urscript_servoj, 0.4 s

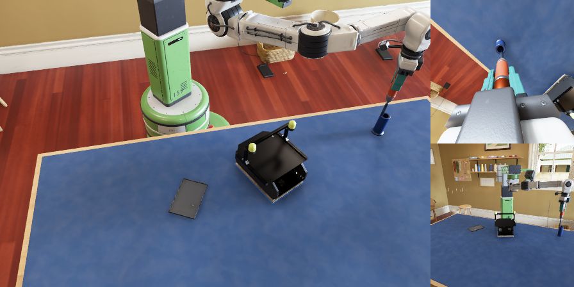R joints -1 98 -89 67 96 -94 41, 912 314 1008, 2 -1 -100, 47 -88 2, 30. Torso joints 346. Base. Camera 1205 -844 1819, -49 44 -75, 67 74 0
servoj([-0.0245, 1.7181, -1.5508, 1.1747, 1.6780, -1.6470, 0.7098])
rq_move(174)
set_torso([0.346])
set_base([0.000, 0.000, 0.0000])

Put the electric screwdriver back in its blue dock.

servoj([-0.0320, 1.7266, -1.5419, 1.1581, 1.6809, -1.6584, 0.7018])
rq_move(254)
